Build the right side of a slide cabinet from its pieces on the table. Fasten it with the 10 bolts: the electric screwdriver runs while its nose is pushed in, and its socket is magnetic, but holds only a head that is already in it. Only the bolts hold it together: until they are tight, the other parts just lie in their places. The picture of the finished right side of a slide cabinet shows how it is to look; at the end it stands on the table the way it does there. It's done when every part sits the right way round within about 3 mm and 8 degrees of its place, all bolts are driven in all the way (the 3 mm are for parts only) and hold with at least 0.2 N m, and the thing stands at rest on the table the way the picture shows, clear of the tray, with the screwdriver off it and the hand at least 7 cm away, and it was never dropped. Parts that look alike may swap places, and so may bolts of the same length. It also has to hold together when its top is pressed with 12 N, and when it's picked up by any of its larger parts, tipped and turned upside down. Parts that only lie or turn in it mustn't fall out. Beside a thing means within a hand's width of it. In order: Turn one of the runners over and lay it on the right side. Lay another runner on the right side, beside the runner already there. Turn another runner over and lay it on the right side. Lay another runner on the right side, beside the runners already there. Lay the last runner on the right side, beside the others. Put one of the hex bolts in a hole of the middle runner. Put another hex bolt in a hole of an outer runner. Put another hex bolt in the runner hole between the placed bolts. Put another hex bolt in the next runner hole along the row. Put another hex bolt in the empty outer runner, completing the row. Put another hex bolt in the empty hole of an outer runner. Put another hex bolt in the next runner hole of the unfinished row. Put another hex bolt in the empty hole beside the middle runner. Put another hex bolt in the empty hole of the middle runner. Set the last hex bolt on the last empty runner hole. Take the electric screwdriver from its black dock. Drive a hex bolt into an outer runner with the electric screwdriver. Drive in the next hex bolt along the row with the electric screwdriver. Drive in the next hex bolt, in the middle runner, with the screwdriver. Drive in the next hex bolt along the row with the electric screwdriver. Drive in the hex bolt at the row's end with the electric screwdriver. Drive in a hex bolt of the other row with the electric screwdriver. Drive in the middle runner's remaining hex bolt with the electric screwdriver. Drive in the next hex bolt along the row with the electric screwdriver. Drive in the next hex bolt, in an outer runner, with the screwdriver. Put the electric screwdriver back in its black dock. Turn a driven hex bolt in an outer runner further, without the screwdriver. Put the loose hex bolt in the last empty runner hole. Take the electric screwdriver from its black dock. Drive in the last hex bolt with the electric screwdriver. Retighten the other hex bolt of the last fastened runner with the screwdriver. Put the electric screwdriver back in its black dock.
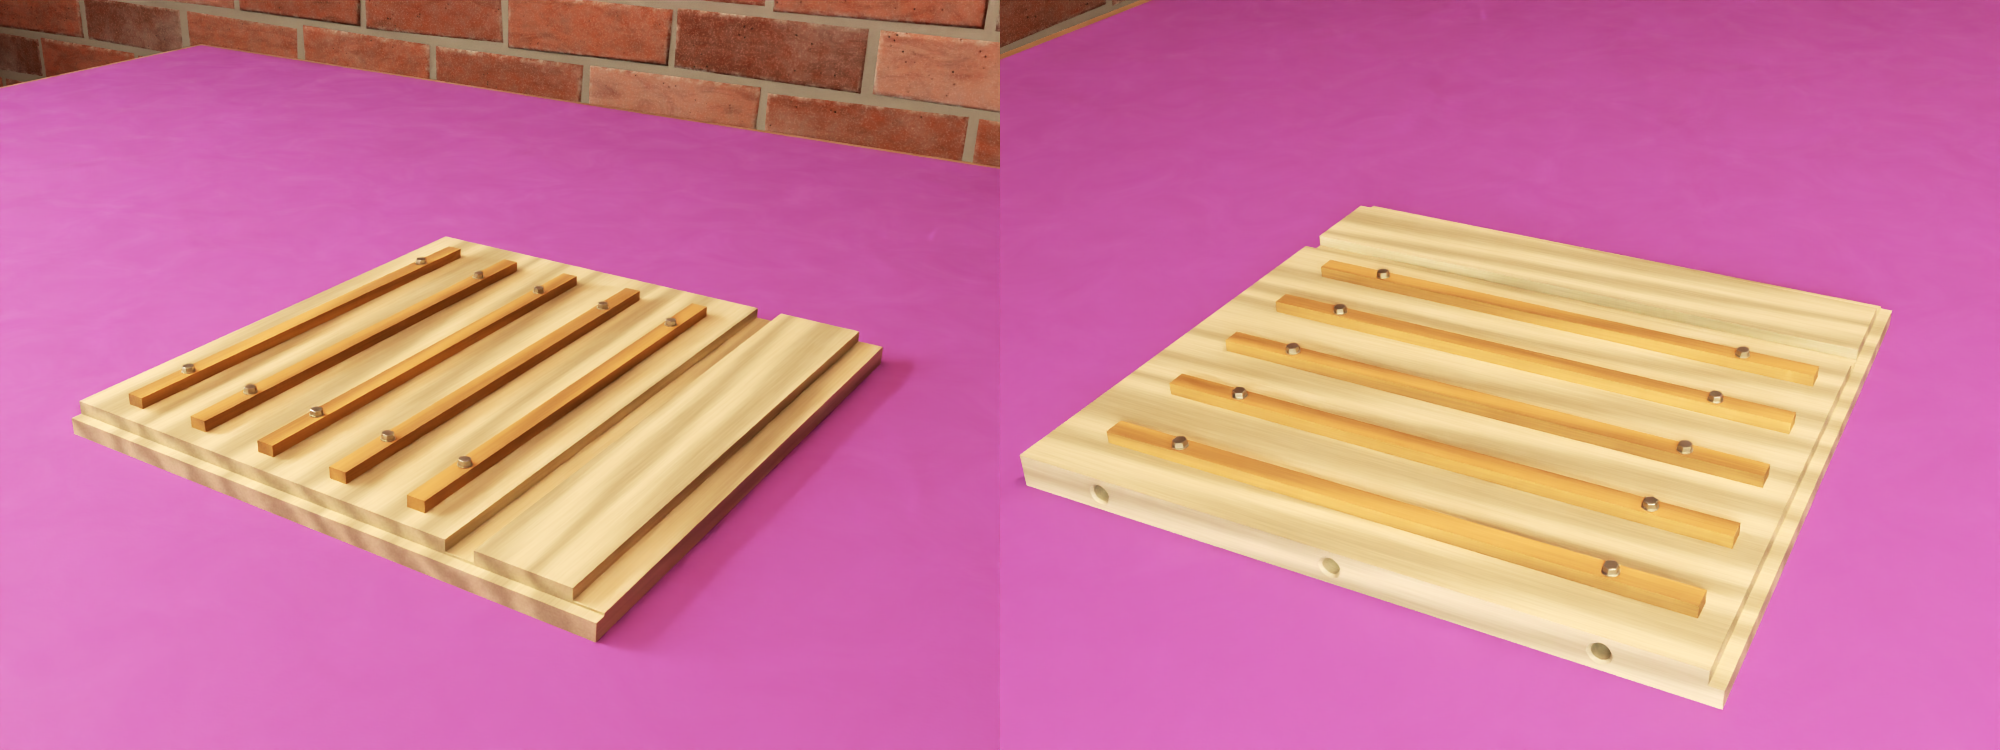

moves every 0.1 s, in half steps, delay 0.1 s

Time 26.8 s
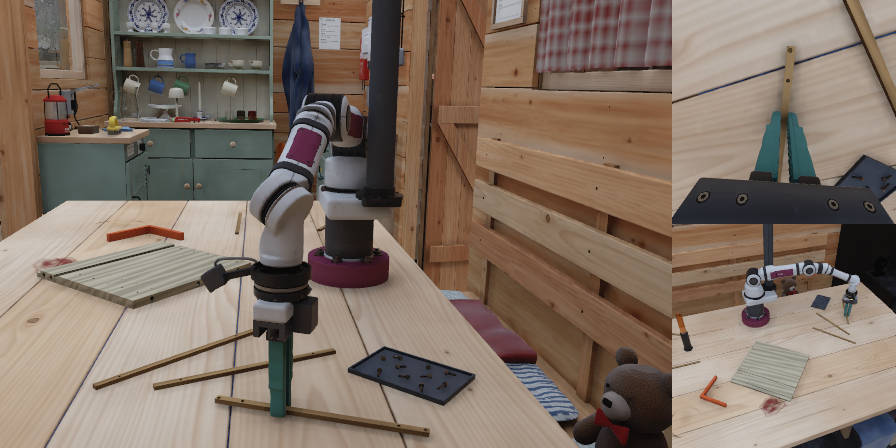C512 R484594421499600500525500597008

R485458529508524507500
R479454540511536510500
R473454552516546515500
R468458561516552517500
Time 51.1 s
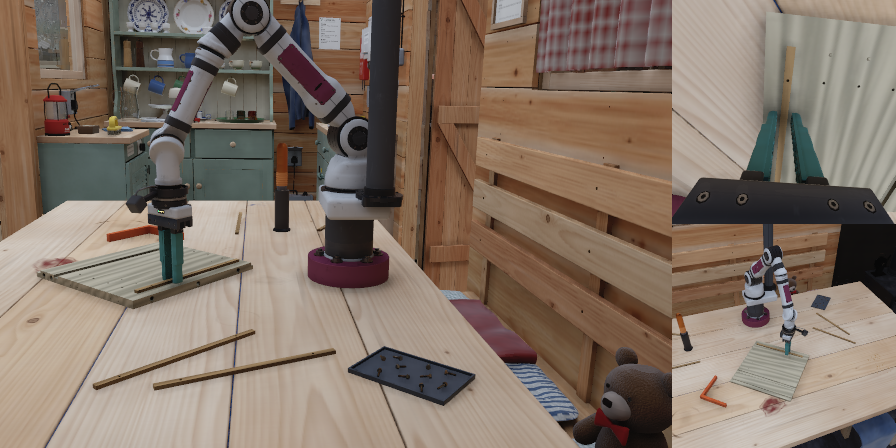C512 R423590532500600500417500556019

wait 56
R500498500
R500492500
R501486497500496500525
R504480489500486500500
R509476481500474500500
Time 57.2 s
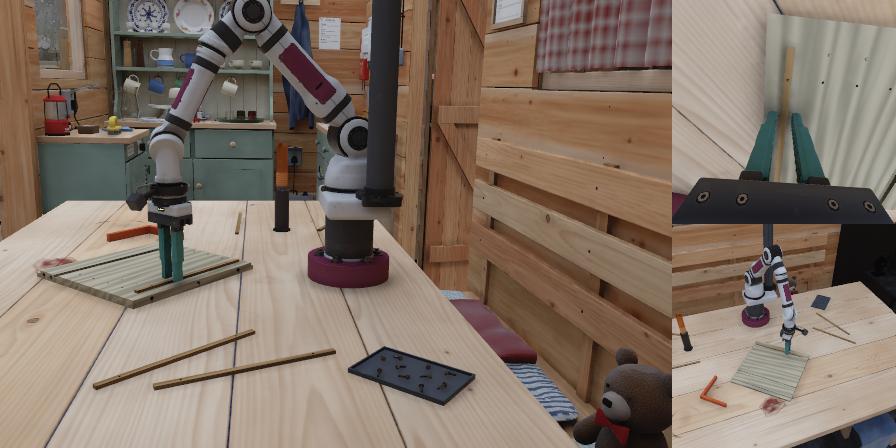C512 R424589532500600500416500555023

R515474469499460498500
R519474460499450498500
R520476453500442500500
R522478452500440500500
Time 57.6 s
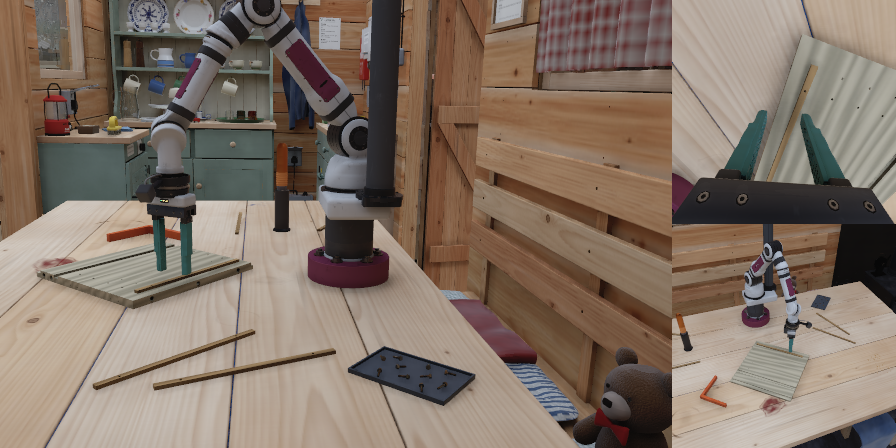C512 R426584526500600500405500531044

R522480452499438498500
R521480451499438498500
R521480451499438498500
R521482451499438498500
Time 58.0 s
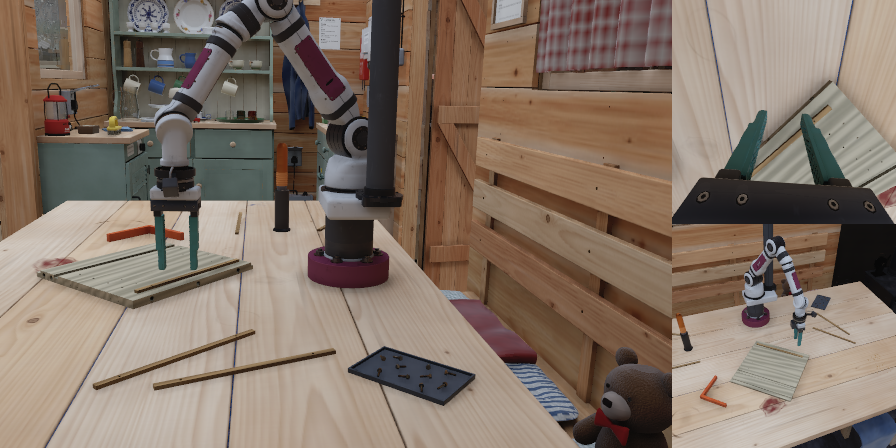C512 R432579515500600500402500482044

R522484452499438498500
R522486452499438498500
R522488452499438498500
R521488451499438498500
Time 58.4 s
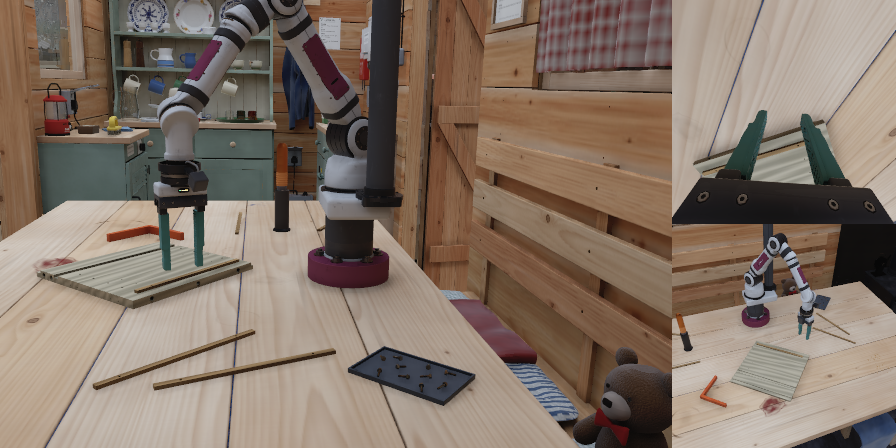C512 R436576507501600501416501446044

R520490451497438499500
R520492451497438499500
R522496452499438498500
R522496452500438500500
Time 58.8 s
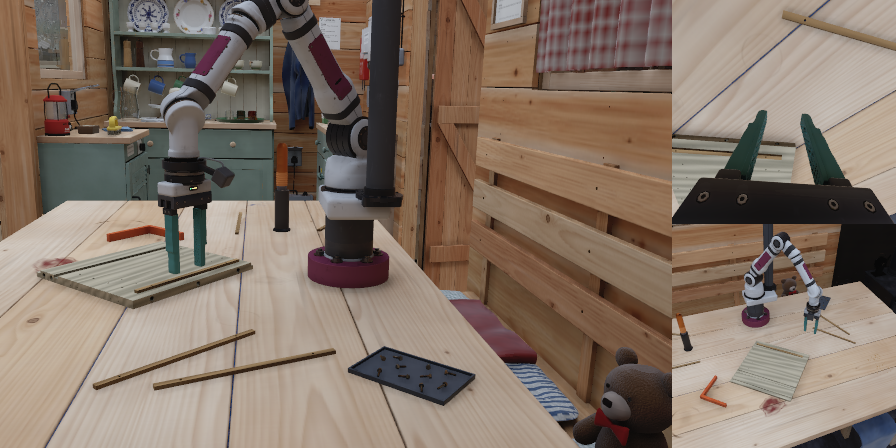C512 R440573497501600500448501414044

R522498452499438498500
R521498451497438499500
R521500451497438499500
R522502452500438500500
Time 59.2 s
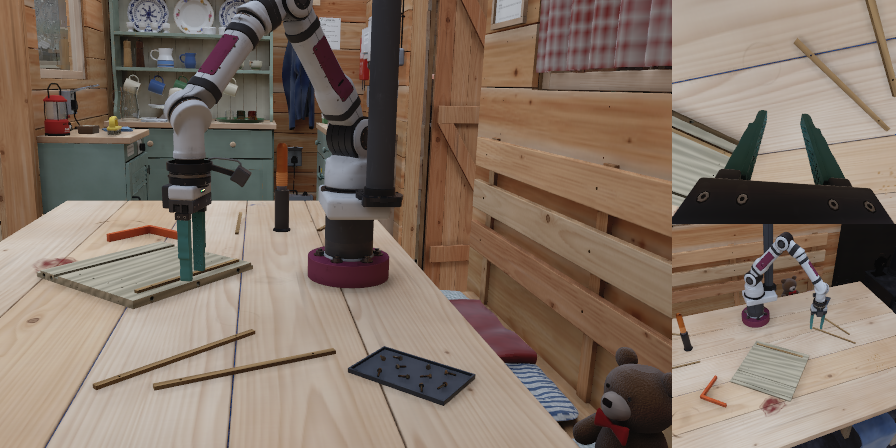C512 R445573486501600501497501400044

R522502452500438500500
R524502452497438499500
R523502450497440499500
R520502453498442501500
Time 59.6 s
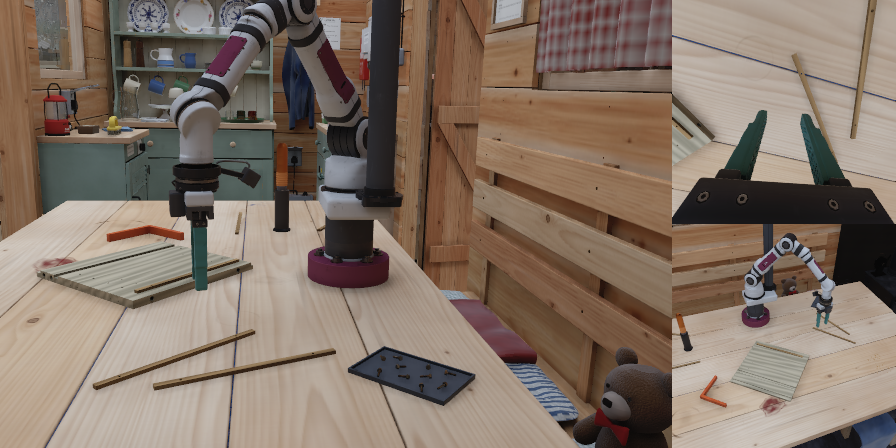C512 R449573477501600501536501407044

R518504459500446500500
R515502465499456498500
R511504475499470498500
R505502487498482501500
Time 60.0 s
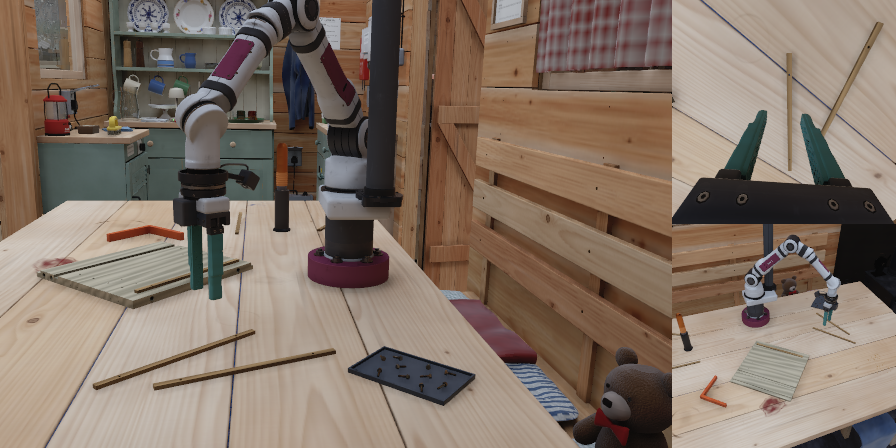C512 R453574468501600502568501427044

R502502495
hold
hold
hold
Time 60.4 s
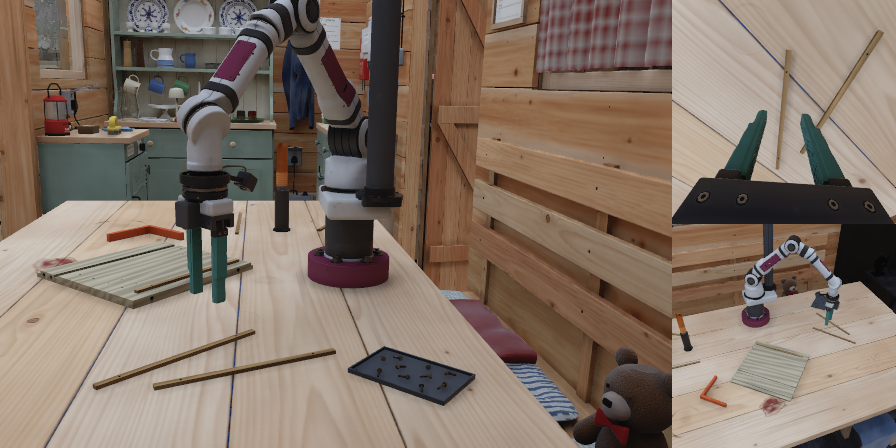C512 R454574467500600501574501433044

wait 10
R500502500500500500476
R500512500
R500526500
R500546500
R500560500
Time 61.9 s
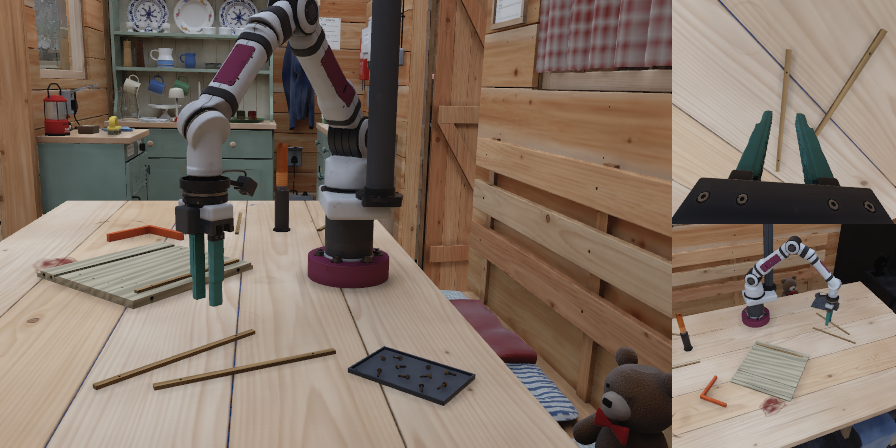C512 R454577467500600501574501432023

R501566502
R501562502
R500546500
R498530501
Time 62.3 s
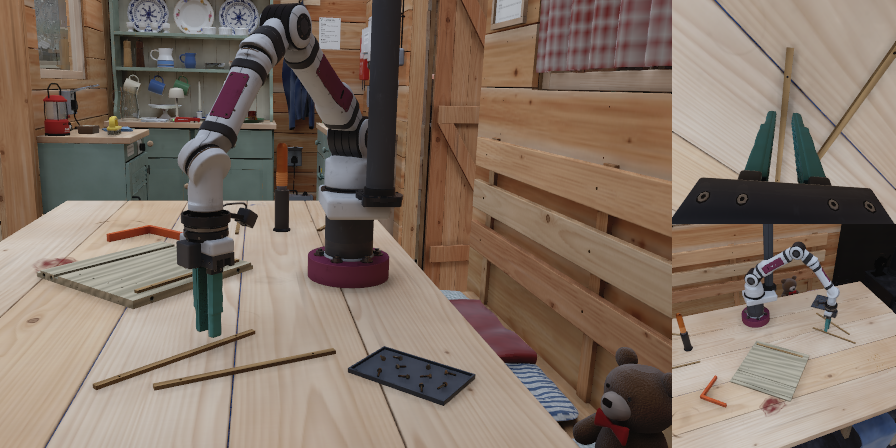C512 R454591467500600501574501432020

R500516500
R500508500
hold
hold
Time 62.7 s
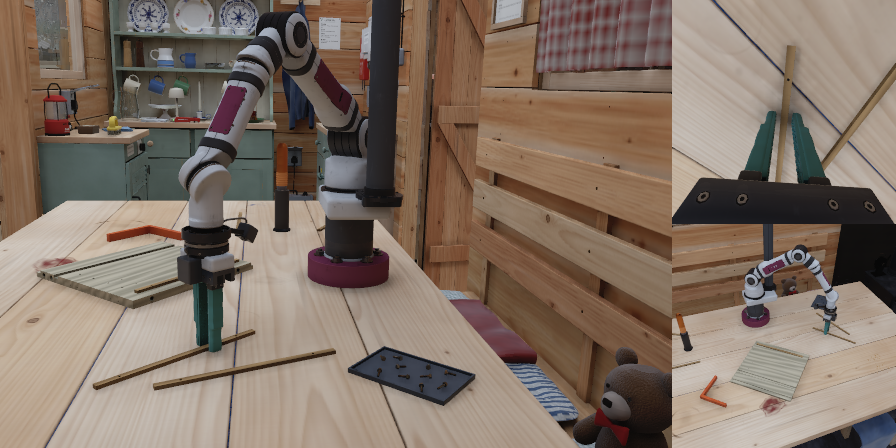C512 R454594467500600501574501432020

R500500500500500500480
hold
hold
hold
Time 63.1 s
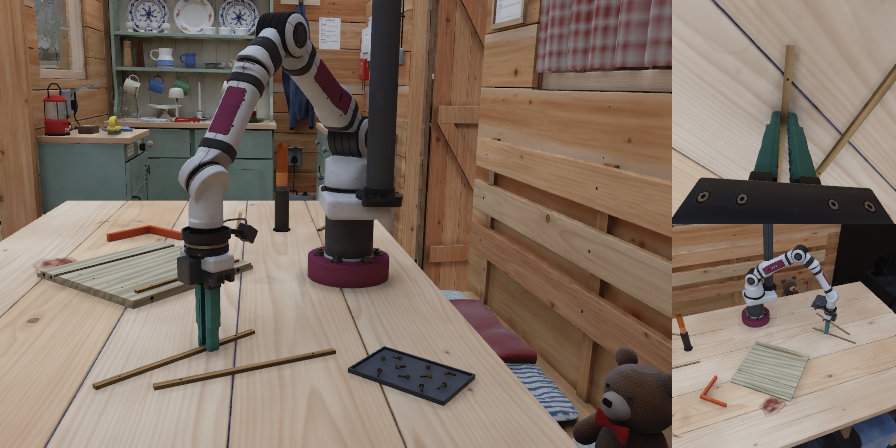C512 R454594467500600501574501432009

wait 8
R500496500
R500490500
R494480505
R484472514500498500500
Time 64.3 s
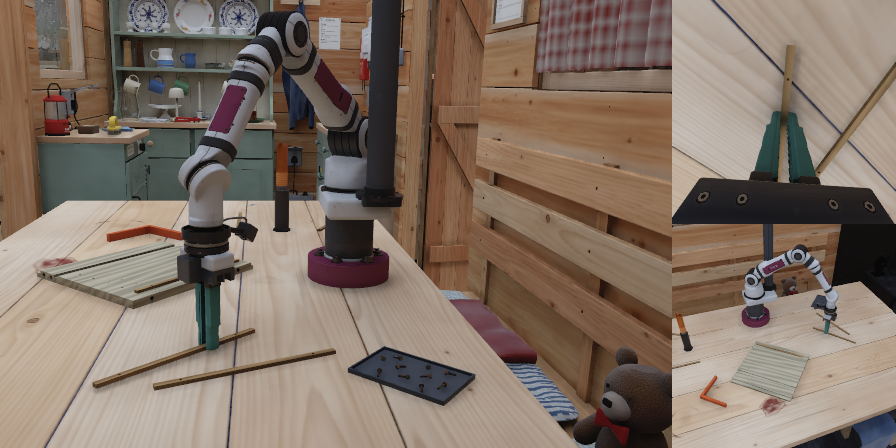C512 R454593467500600501574501432008

R470468531
R455468551500498500500
R446472569502496499500
R441476582
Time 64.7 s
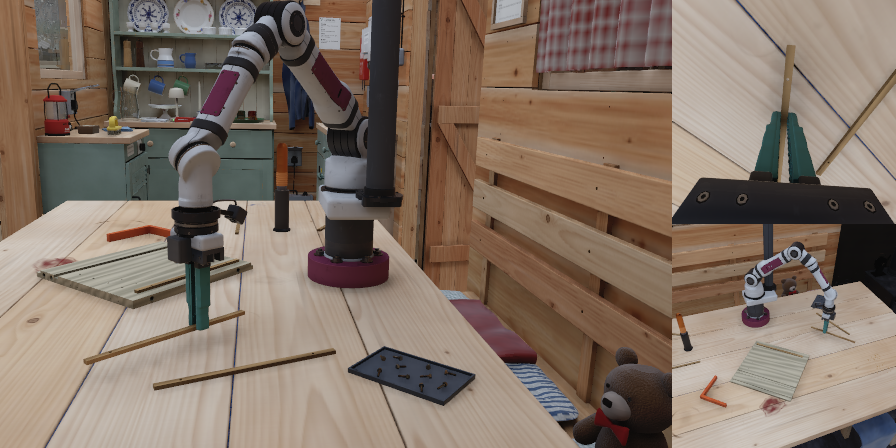C512 R448587473500600500575500433008

R441480588503496501500
R444482589
R450484589503496501500
R456484592503496501500
